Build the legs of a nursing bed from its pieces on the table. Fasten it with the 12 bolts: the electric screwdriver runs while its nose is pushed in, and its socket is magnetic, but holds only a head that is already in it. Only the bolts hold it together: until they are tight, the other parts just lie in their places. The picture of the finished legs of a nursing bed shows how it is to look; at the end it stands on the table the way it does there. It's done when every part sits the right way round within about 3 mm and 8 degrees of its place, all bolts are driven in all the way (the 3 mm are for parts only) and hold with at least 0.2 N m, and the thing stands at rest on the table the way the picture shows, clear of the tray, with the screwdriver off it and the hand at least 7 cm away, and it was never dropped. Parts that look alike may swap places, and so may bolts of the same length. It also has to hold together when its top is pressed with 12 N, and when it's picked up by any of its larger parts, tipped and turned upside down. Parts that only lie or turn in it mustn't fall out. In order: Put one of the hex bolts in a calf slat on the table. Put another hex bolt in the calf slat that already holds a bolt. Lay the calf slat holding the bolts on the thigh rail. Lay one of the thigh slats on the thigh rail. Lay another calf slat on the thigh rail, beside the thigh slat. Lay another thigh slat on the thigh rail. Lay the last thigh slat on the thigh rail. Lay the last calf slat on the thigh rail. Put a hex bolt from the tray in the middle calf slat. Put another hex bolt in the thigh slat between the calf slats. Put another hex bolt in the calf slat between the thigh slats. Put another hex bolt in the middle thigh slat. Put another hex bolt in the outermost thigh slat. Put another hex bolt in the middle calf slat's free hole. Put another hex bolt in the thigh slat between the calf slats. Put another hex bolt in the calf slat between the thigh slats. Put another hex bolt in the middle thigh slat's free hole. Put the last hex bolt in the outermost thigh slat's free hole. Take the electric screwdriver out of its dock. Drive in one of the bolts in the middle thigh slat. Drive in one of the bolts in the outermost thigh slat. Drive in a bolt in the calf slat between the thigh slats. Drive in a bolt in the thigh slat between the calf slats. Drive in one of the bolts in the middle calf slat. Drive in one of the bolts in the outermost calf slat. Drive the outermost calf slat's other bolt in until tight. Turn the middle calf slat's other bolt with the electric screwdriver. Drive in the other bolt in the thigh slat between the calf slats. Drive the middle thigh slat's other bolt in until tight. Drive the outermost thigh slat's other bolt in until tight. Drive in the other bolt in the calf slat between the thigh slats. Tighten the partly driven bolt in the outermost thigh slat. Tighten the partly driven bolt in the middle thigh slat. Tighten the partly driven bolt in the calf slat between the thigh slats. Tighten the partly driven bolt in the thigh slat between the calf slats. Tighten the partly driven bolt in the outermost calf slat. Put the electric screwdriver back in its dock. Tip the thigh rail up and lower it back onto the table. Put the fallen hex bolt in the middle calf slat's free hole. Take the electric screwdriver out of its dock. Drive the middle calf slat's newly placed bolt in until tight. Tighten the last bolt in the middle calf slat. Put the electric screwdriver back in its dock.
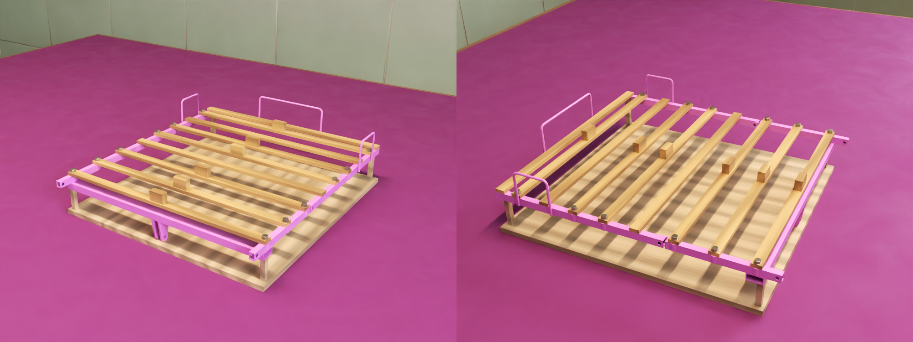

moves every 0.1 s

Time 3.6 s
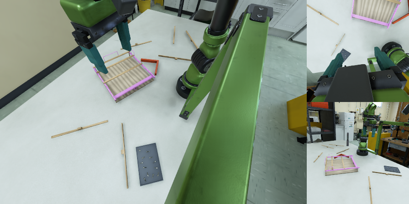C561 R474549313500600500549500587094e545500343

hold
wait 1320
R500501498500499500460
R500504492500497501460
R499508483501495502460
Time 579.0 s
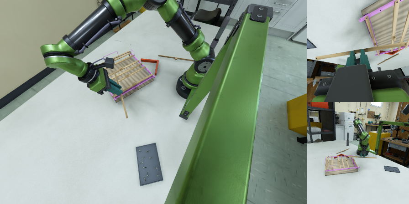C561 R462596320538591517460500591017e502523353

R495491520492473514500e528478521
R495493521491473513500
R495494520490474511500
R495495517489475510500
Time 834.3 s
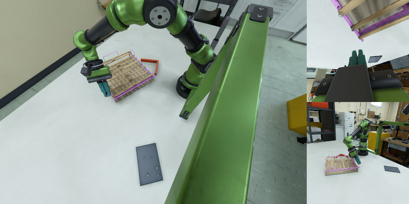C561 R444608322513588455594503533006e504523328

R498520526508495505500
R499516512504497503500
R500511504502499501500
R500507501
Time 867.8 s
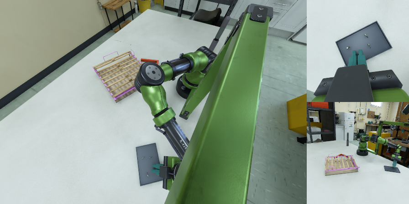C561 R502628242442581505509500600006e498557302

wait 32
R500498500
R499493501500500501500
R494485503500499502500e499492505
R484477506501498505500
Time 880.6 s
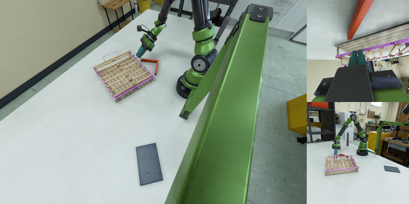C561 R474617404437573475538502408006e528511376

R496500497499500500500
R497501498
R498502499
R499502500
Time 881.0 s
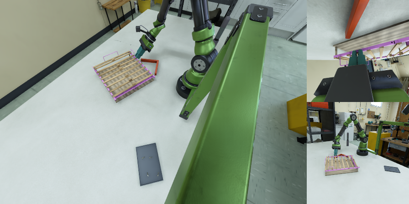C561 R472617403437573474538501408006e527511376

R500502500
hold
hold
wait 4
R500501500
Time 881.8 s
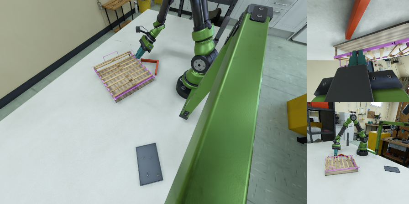C561 R472617403437573474538501408006e527512377

hold
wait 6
R501500500
hold
R500500500
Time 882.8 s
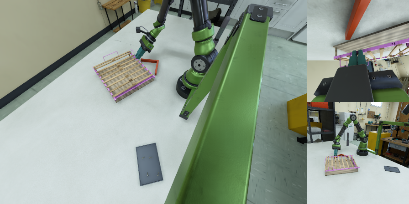C561 R472618403437573474538501408006e527512377

hold
R500501500
R500501500
hold
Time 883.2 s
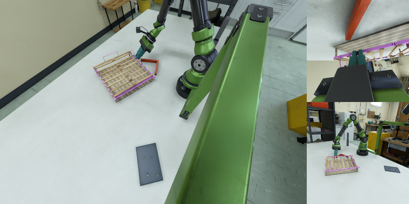C561 R472618403437573474538501408006e527512377

hold
hold
hold
hold
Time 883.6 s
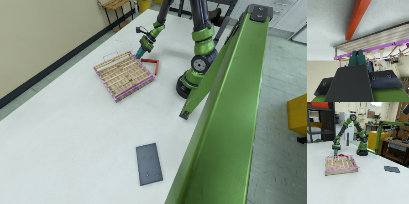C561 R472618403437573474538501408006e527512377

hold
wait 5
R499500500
R499500500500500500505
hold
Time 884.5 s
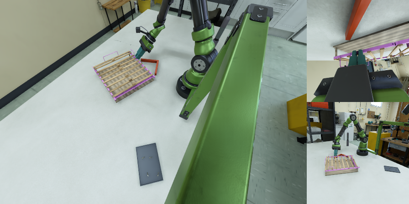C561 R472618403437573474538501408006e527512377

hold
hold
hold
hold
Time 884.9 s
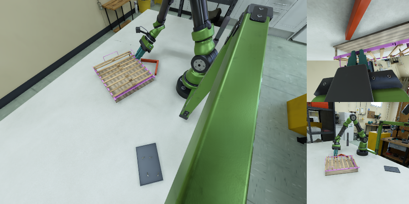C561 R472618403437573474538501408011e527512377

hold
hold
hold
hold
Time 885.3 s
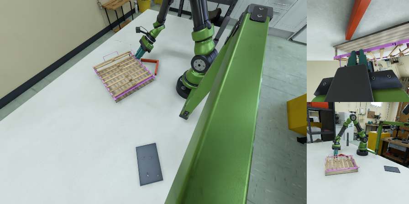C561 R472618403437573474538501408011e527512377

hold
hold
hold
hold
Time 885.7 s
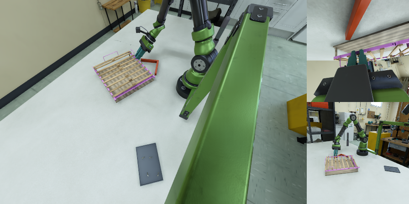C561 R472618403437573474538501408011e527512377

hold
hold
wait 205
Re505500504
Re512499509
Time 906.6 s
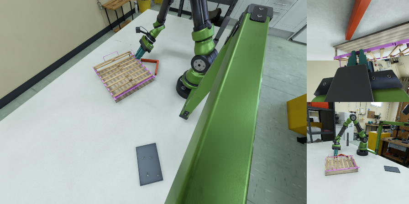C561 R472618403437573474538501408011e527512377

Re516499511
Re517499512
Re516500512
Re516501511
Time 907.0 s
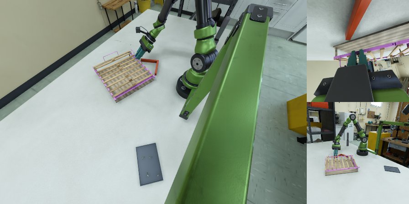C561 R472618403437573475538501408011e534511382

Re516501511
Re516502512
Re517503512
Re517503512
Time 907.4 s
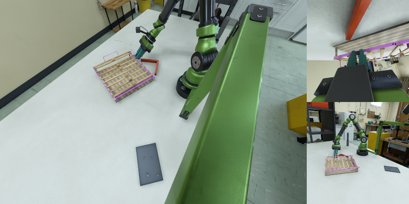C561 R472618403437573475538501408011e541512387

R500498500e515502509
R499494498500501500500
R498490495500505499500
R496486488500511498500
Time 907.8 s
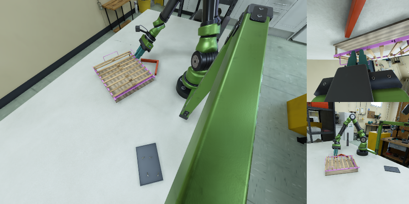C561 R472616402436574477535501406011e545511387

R495484480500518496500
R494485473501524495500
R494488470501529494500
R496491470500530493500
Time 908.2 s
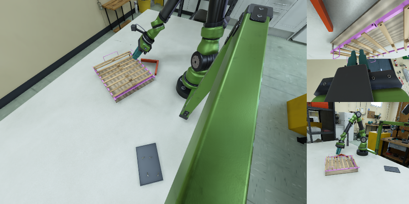C561 R469609392437578499502501400011e547503368

R497493473499527494500
R497495480499520496500
R497496487499514497500e503499494
R497497488499513497500
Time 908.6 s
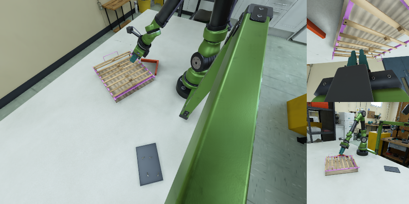C561 R468607383445582517471501404011e548500357

R498496487498514496500
R497496480498518496500
R496496473497525495500
R495496469496529495500
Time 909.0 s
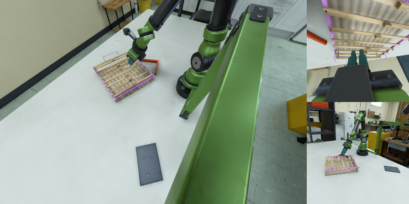C561 R467605374456585529446500416011e547500356

R496497470496530495500
R497498470496529495500
R497499469495530496500
R497499467494531496500
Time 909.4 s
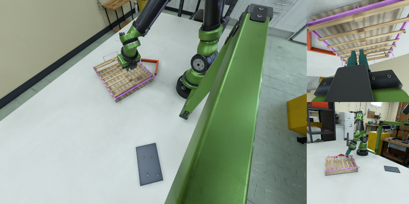C561 R465604363474589537418500442011e536504361

R497500466493531497500e466514508
R498500465493531498500
R499500466494529498500
R500501465494529499500
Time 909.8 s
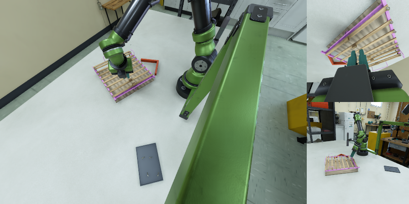C561 R464604346496594535401499490011e522509362

R501501463493530500500
R501501461493531501500
R502501461493531502500
R502501462493530502500
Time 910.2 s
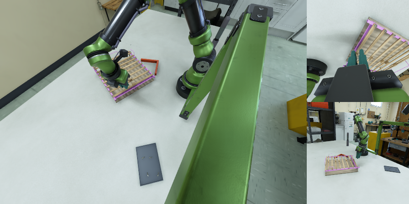C561 R465604330508597524406499535011e515513359

R502501463494529503500
R504502463495529503500e492505494
R506502462495530504500
R506502462495530505500
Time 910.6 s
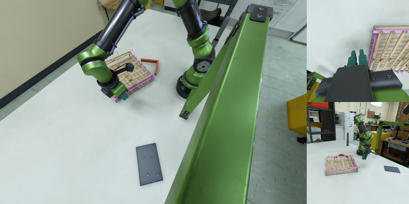C561 R467605314511599512430499571011e511515355

R506502463495529505500
R507502463496529505500
R508502461497531506500
R509503459498532507500
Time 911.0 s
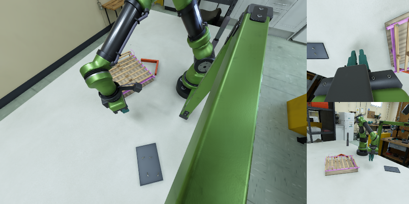C561 R469606300507600503461500592011e512514349

R510504459498532507500
R510505461499530506500
R510505463499529506500
R510505468500526506500
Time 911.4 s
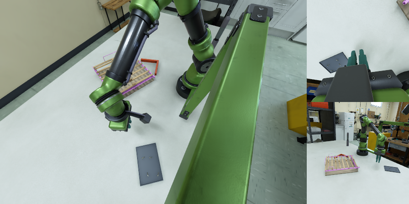C561 R474608281497600501510500599011e513514338

R509504474500521505500
R508504478501517503500e499504484
R508504479501516503500
R511506475501518504500
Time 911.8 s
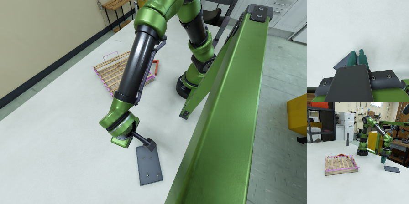C561 R478610270491600504537500593011e513515330

R515508469502523504500e497512472
R518510462503528505500e491520468
R519512459504531505500e488528463
R517512463504527504500e490529465
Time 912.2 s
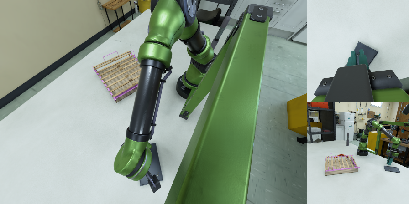C561 R485614255487598512570500572011e511523316

R514510471503521503500e492527472
R512509476502516503500e490527480
R512509478502514502500e485532483
R512512479502514502500e482541484
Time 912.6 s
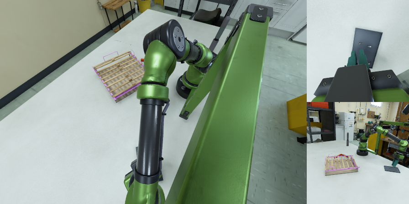C561 R491618244488597520586501551011e506536306

R512516479502514501500e480552483
R508517484502511501500e485547487
R503514493501506501500
R501508498
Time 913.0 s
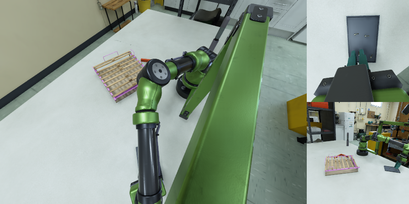C561 R494623238490597524593501537011e501553300

hold
hold
hold
hold
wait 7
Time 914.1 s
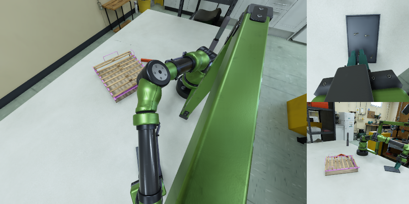C561 R494625238490597524593501537011e501553300

R500501500e498504501
R500502500
R500505501
R500507501500500499500
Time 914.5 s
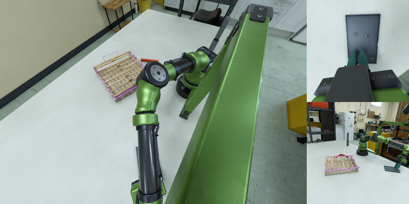C561 R494626238490597524593501537011e500555300

R500508501
R500507501
R501505500
R500503500
